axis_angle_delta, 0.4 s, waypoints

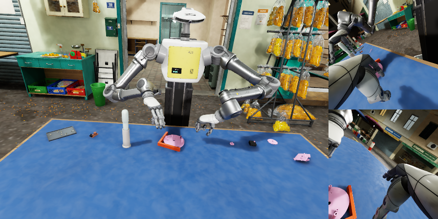R 563 -147 152, 31 15 -94, 86 39 34, 104, tips 9 -10 133, 25 112 135, 6 113 135, -11 113 131. L 493 111 74, -14 -6 -99, 34 94 -10, 28, tips 14 -20 134, 16 -81 135, 7 -47 75, -11 -44 66. Base. Camera 1386 -119 628, -90 0 -43, -2 100 5

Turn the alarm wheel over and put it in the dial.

right position: 0.0 0.0 0.0; rotation: -0.83 -0.09 -0.55 0.1; thumb: 0.0 0.0 0.0; index: 0.0 0.0 0.0; middle: 0.0 0.0 0.0; ring: 0.0 0.0 0.0
left position: 0.1 9.0 0.1; rotation: 0.04 0.21 0.98 28.2; gripper: 2.9; thumb: 0.0 0.1 0.1; index: 0.0 -0.2 0.0; middle: 0.0 0.0 0.6; ring: 0.0 0.1 0.5
base: 0.0 0.0 0.0
